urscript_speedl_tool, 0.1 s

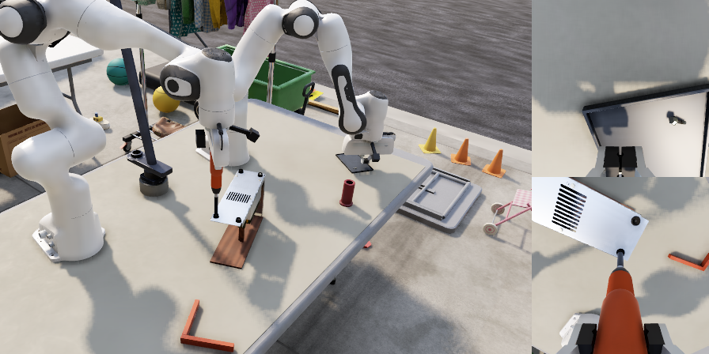R -87 659 1130, 1 100 0, 20 0 -98, 35. L 458 980 1734, 0 100 0, -99 0 -13, 2. Camera 1012, 3 53 85, 100 -6 0

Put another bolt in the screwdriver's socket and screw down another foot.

speedl(in_tool([-0.003, -0.001, 0.010, 0.00, 0.00, 0.00]), a=5) # right
rq_move(255) # right
speedl(in_tool([0.028, 0.042, -0.060, -0.06, 0.06, -0.26]), a=5) # left
rq_move(255) # left
